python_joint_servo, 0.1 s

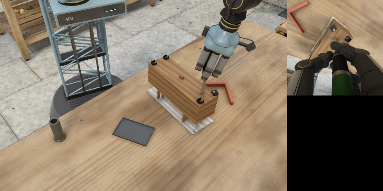R joints -36 49 -22 66 12 77 60, 788 307 1038, -12 -14 -98, 72 -70 1, 24, tips 0 -15 175, 30 -4 174, 0 32 179, -30 -3 174. Torso joints 505. Base. Camera 1377 -184 1638, -65 28 -71, 39 92 0
arm.servo_j([-0.632, 0.856, -0.390, 1.150, 0.202, 1.349, 1.053])
arm.gripper.move(0.024)
arm.move_thumb(0.000, -0.015, 0.175)
arm.move_index(0.030, -0.004, 0.174)
arm.move_middle(0.000, 0.032, 0.179)
arm.move_ring(-0.030, -0.003, 0.174)
torso.move(0.505)
base.move(0.000, 0.000, 0.000)

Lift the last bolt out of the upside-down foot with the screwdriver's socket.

arm.servo_j([-0.630, 0.858, -0.388, 1.150, 0.204, 1.349, 1.053])
arm.gripper.move(0.009)
arm.move_thumb(0.000, 0.000, 0.168)
arm.move_index(0.030, -0.004, 0.173)
arm.move_middle(0.000, 0.009, 0.173)
arm.move_ring(-0.030, -0.003, 0.175)
